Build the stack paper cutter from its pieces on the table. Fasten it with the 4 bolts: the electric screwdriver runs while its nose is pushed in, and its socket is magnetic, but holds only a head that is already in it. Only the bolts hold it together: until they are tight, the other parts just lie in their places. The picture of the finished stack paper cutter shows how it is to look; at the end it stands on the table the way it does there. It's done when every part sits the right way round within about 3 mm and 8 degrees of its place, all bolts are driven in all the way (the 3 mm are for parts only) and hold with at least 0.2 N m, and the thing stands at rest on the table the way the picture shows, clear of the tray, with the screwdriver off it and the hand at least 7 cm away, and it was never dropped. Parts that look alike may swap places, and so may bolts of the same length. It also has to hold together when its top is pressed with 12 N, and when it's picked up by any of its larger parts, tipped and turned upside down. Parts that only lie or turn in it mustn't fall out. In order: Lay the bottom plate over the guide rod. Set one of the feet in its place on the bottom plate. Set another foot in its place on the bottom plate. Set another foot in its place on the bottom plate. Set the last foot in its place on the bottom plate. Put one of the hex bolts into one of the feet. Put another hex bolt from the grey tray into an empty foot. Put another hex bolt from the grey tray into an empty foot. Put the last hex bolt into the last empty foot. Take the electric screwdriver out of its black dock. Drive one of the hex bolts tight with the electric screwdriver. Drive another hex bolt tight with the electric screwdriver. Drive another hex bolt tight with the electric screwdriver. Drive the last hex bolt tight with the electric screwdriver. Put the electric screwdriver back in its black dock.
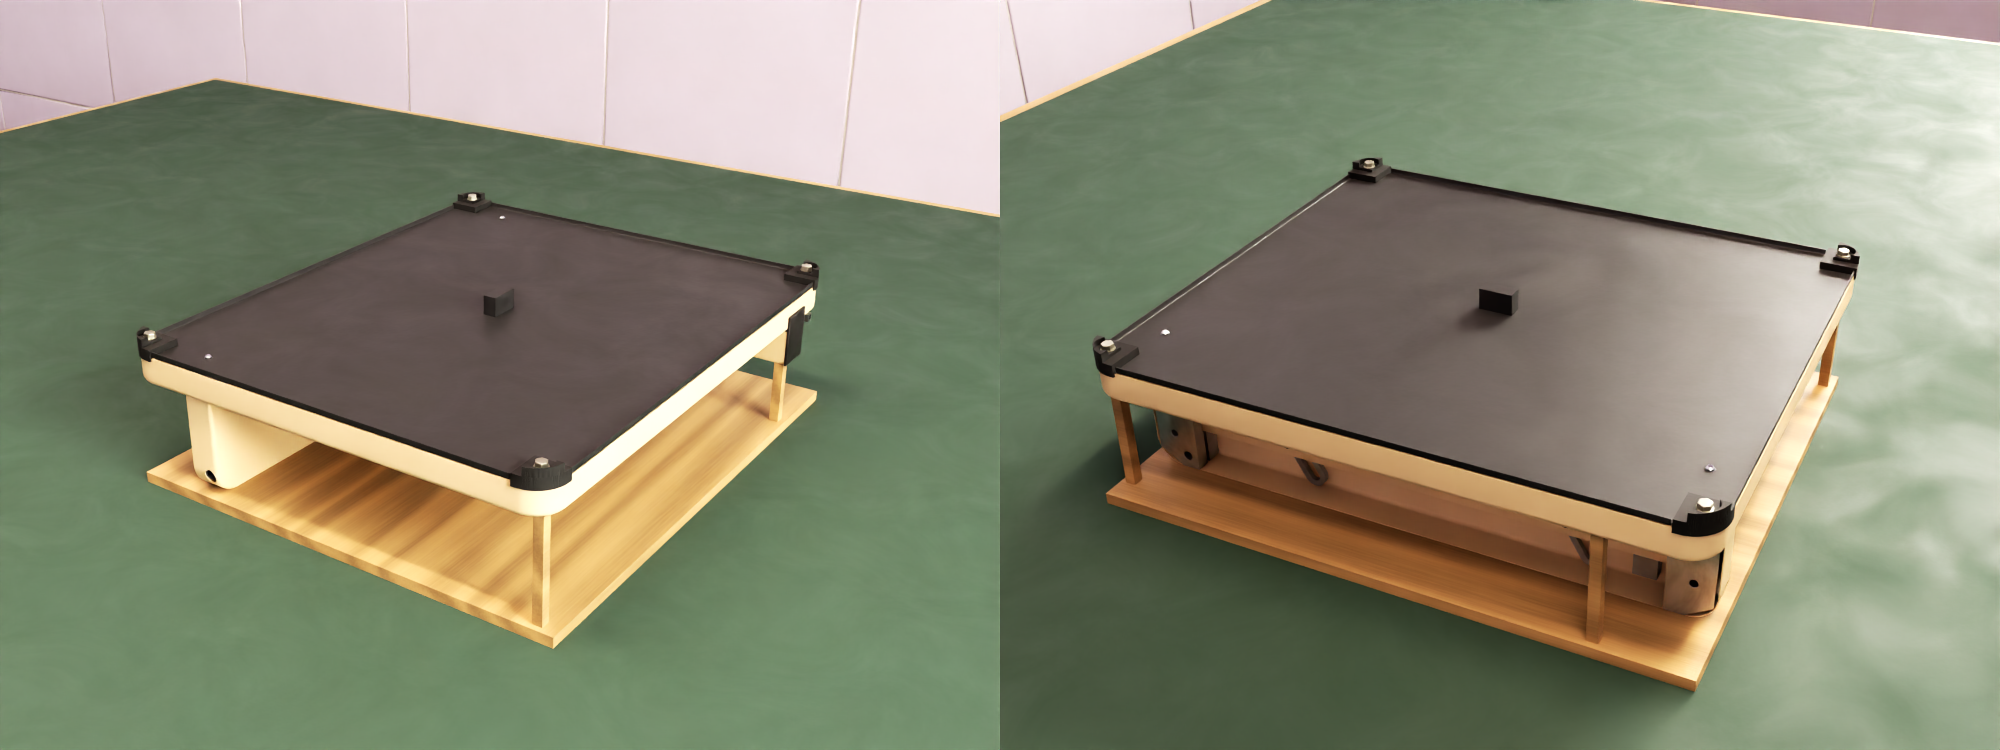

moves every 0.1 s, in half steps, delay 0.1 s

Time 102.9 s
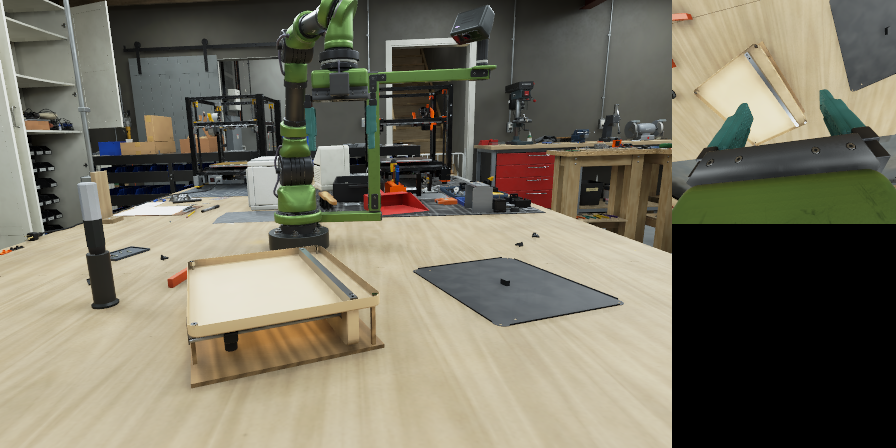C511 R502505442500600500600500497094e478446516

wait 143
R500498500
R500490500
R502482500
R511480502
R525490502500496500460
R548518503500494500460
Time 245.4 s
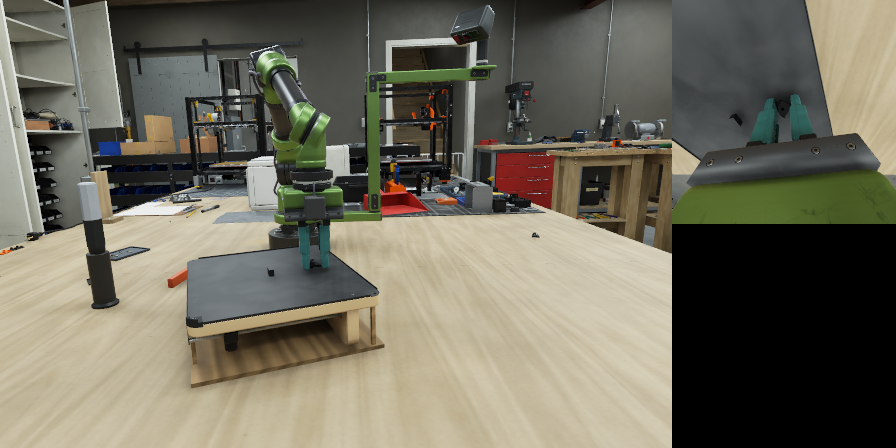C511 R489553422499600500599501514021e469461488

hold
hold
R500500500
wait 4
R498502502
R498504502
hold
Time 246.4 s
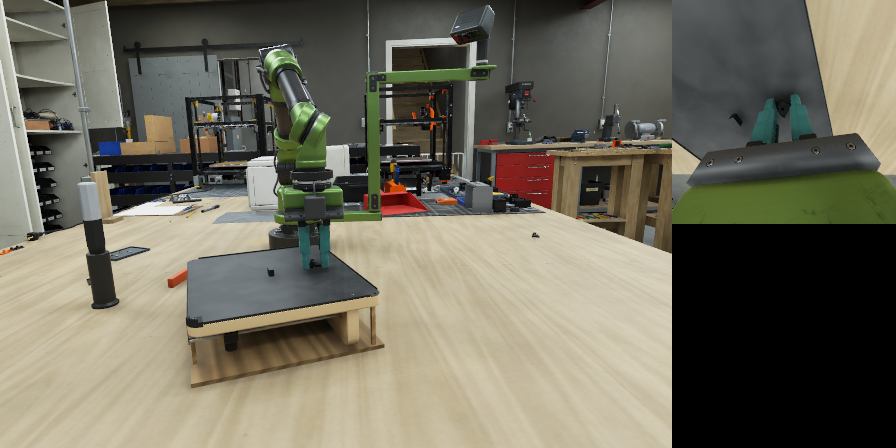C511 R489554422499600500599501514021e470461488

R500504500
R500504500
R498504502
R498504502
R498506500
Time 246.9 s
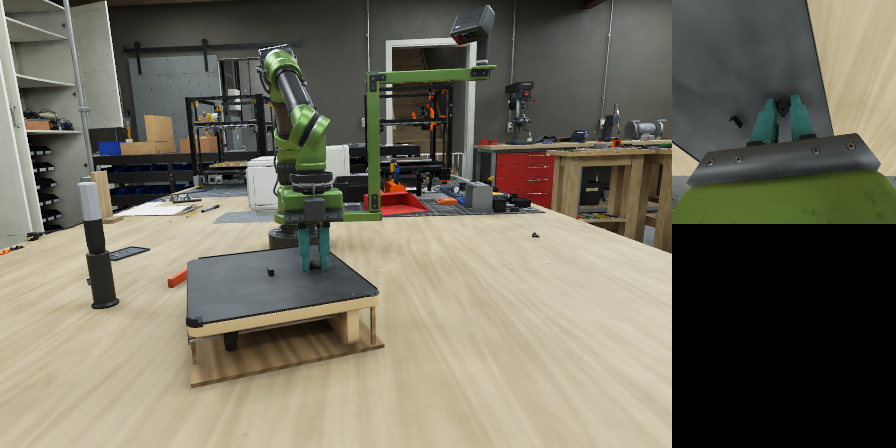C511 R489554422499600500599501514021e470461488

hold
R500500500
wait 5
R500500498500500500517
hold
hold
hold
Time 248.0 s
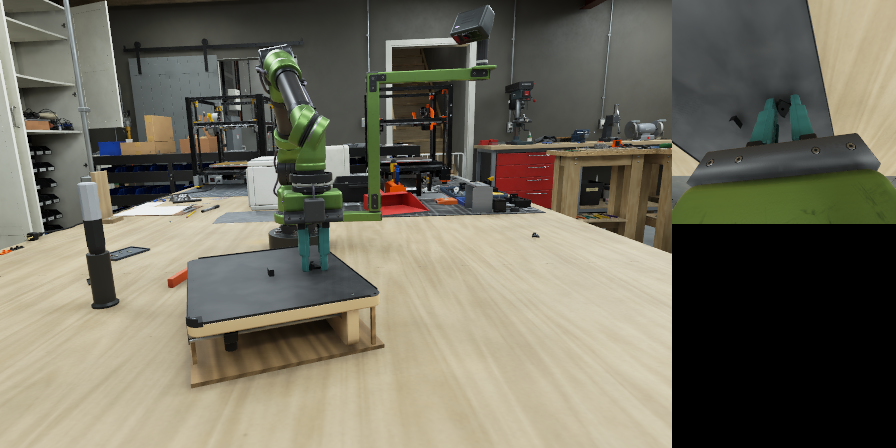C511 R489554422499600500599501514021e470461488

hold
hold
hold
R500498502
R500496502
R500496500
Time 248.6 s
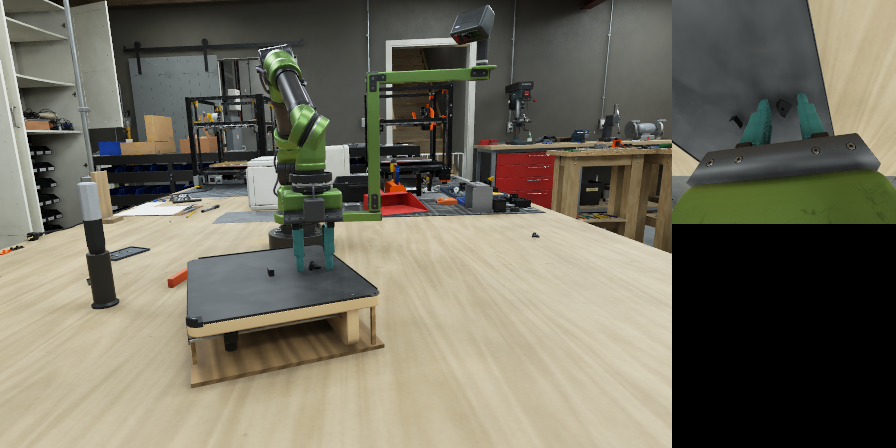C511 R489554422499600500599501514038e470461488

hold
hold
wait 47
R500500502500498498500
R500500502500466498500
R500500500500426500500
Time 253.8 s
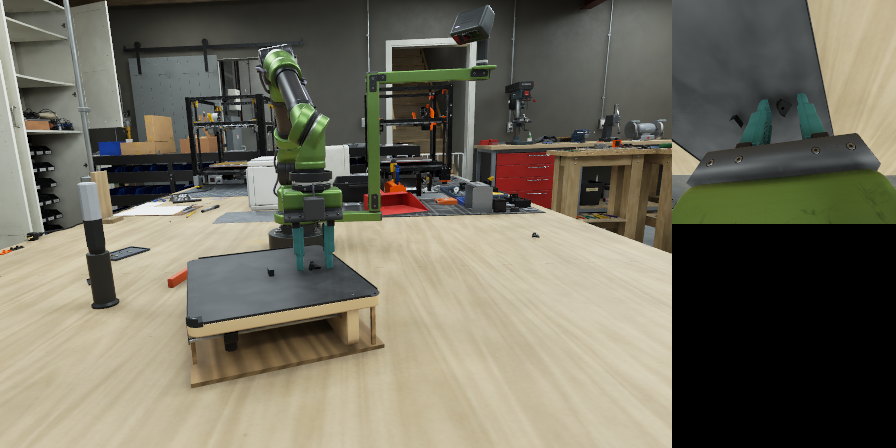C511 R489554422500600500599500515038e470461489

R498500500500402500500
R500500500500398500500
R500500500500398500500
R500500500500398500500
R500500500500396500500
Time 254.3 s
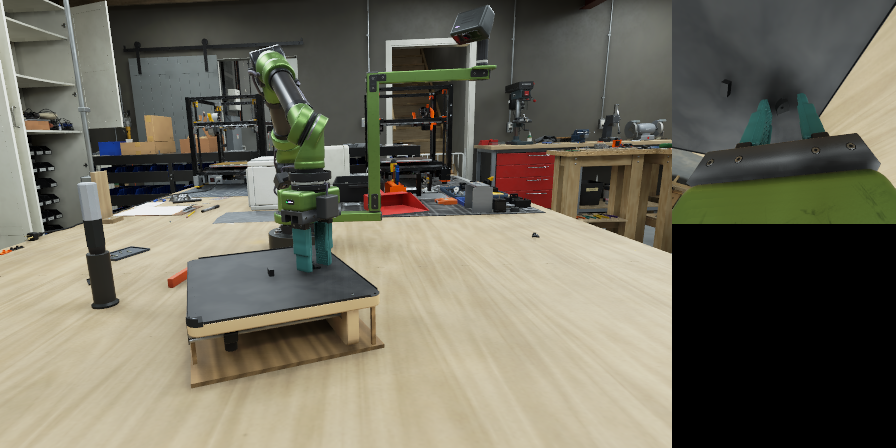C511 R489554422500600500549500587038e464462488

R500500500500400500500
R500500500499432496500
R498500500500470490500
R496500501501494479500
R496498501503500470500
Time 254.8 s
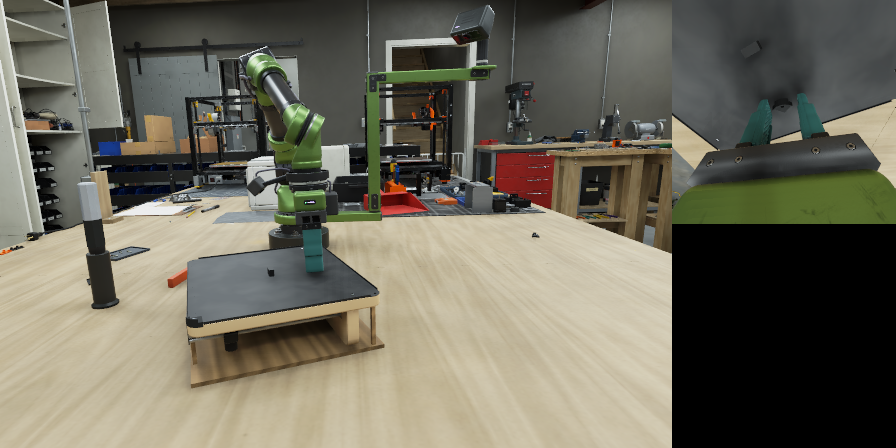C511 R488554422506600500491500600038e458463488

R494496499505502466500
R494496499503500467500
R496496499502500473500
R498496498500500484496
R498500498500500492500
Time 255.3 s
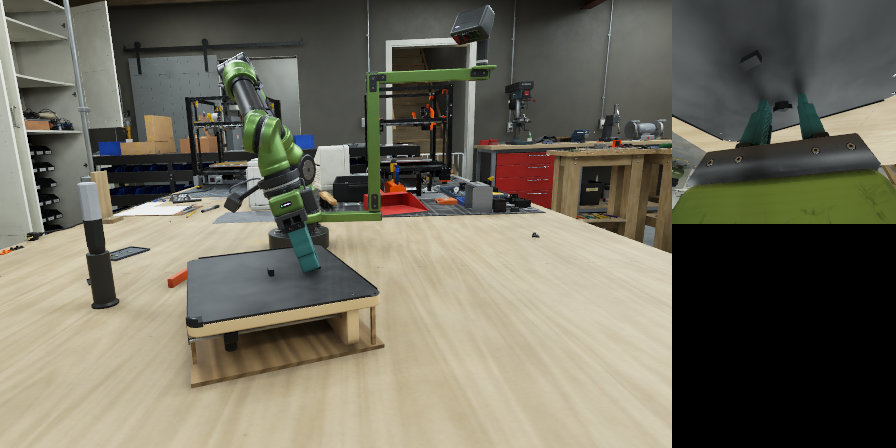C511 R487553422531595503491500600038e448466488

R498504500
R500504500
hold
hold
R500500500500500500497
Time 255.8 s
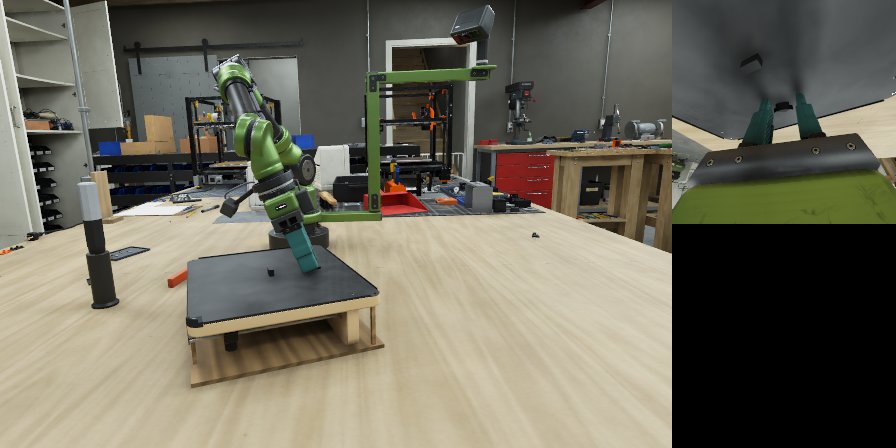C511 R487553422534594503491500600034e446467488

hold
R500500500500500500497
hold
R500500500500500500497
hold
R500500500500500500497
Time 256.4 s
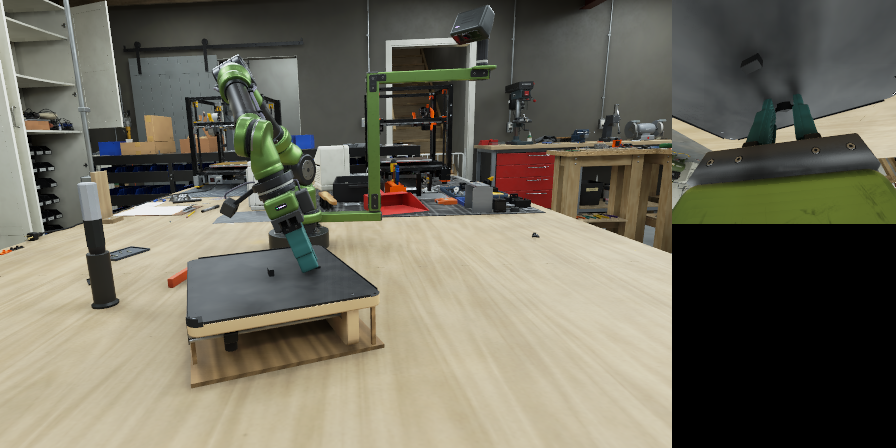C511 R487553422534594503491500600026e446467488

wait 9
R500496500
R500486500
R500476500501500504500
R500470498499500513500
R500478498498500529500
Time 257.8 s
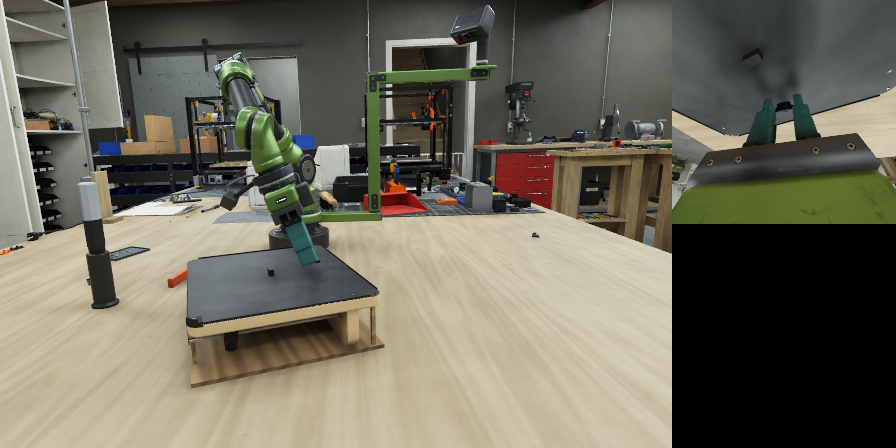C511 R487549422530595503491500600026e449464489

R498492500497498548500
R500500502495498561500
R500502500492498565500
R498500500493496567500e581502486
R498498500493496567500
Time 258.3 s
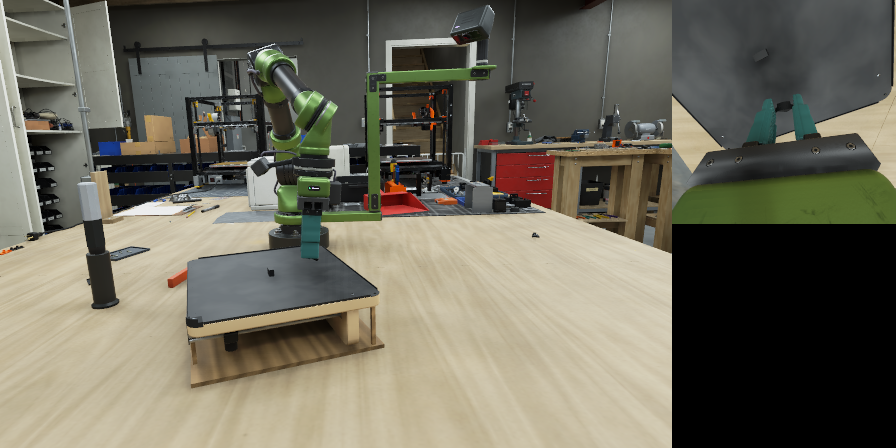C511 R486548422478598498489500599026e469461488

R500496498493498567500
R500494498491498568500
R500492500491498568500
R502492500491496568500
R506496499494496561500
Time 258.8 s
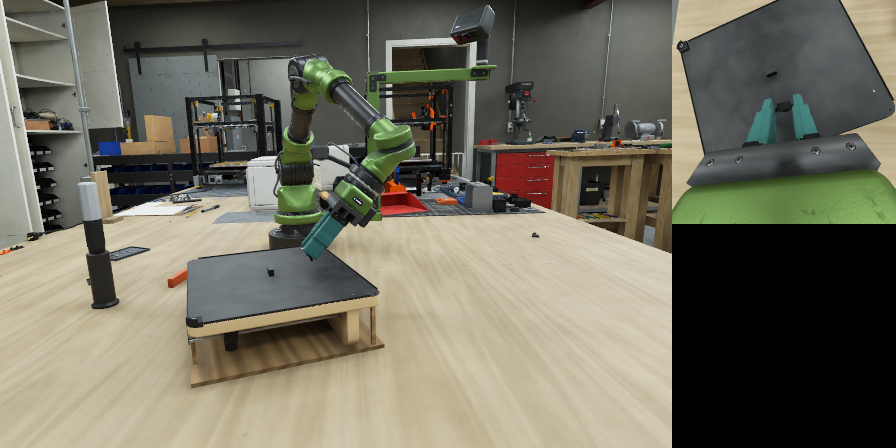C511 R486547422430571491487500599026e487467484

R506502499494498546500
R504510499497500530500
R502514502
R500512502
hold
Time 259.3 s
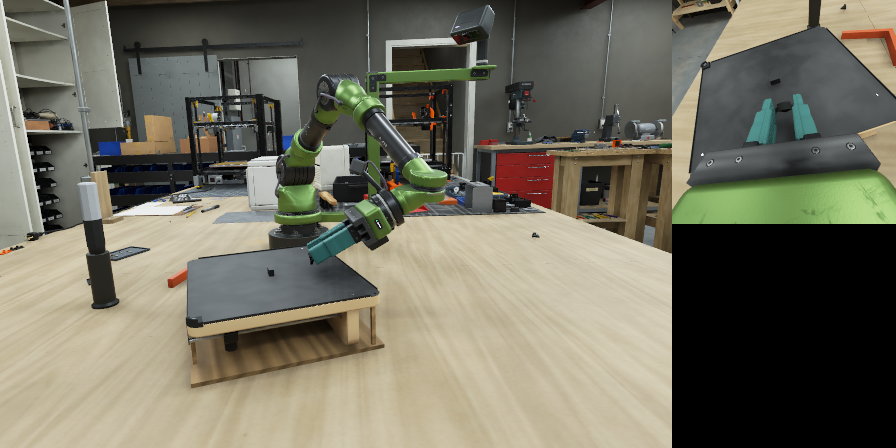C511 R488548422413547488486500599026e502477481

hold
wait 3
R500502500
hold
R500502500
R500504500
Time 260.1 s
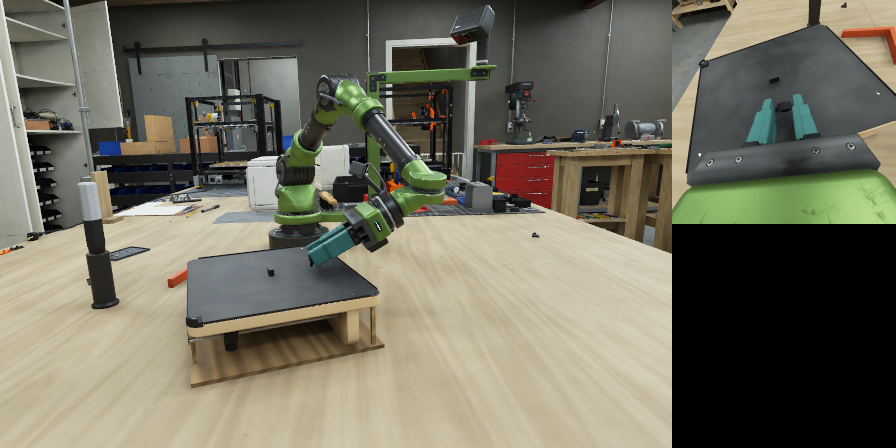C511 R487549422413547488486500599026e502477481

R500508500
R502508500
R504506499500500498500
R504506501499498496500
R504508501501498494500
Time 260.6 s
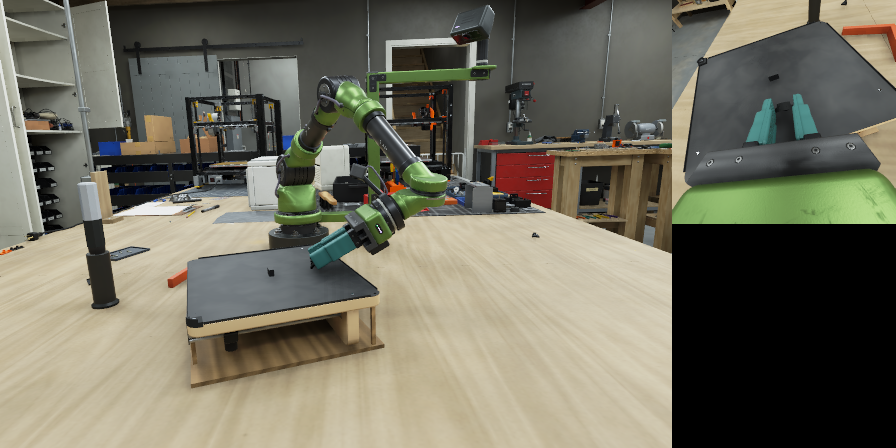C511 R488550422413548488486500599027e502478481

R504508501502500489500
R504508501502502483511
hold
R500502500501500496500
hold
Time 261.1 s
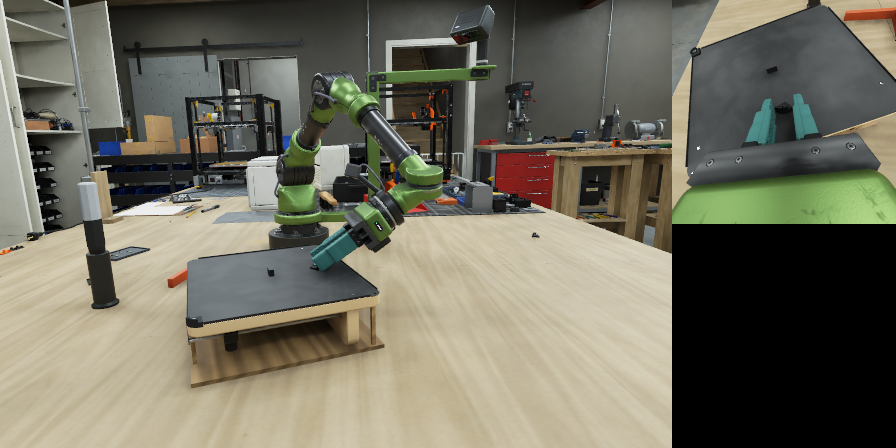C511 R489552422418556488486500599035e499476481

R500500500502500498500
R500502500501500494500
R500502500501500487500
R500502500503500479500e463482500
R500504500503500470500
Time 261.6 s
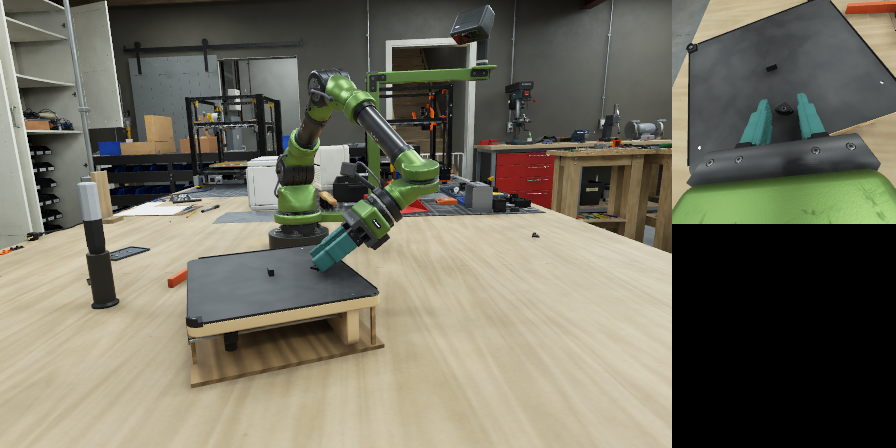C511 R489552422422561489486500599038e497474481

R500504500505500466500
R500502500505500466500
R500502500505500466500
R500502500505498466500
R500502500506498466500
